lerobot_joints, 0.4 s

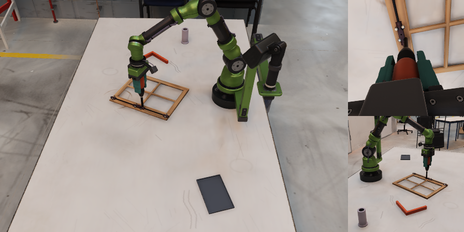R joints -14 24 -2 99 -16 68 17, 415 91 127, -1 2 -100, -42 -91 -1, 37. Camera 219 1229 1043, 3 -72 -69, -100 -4 -1
{"j1.pos": -14.0, "j2.pos": 23.7, "j3.pos": -2.5, "j4.pos": 99.0, "j5.pos": -16.4, "j6.pos": 67.7, "j7.pos": 17.0, "grip.pos": 40}

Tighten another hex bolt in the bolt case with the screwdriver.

{"j1.pos": -14.3, "j2.pos": 23.9, "j3.pos": -2.6, "j4.pos": 99.9, "j5.pos": -16.2, "j6.pos": 66.0, "j7.pos": 18.0, "grip.pos": 0}
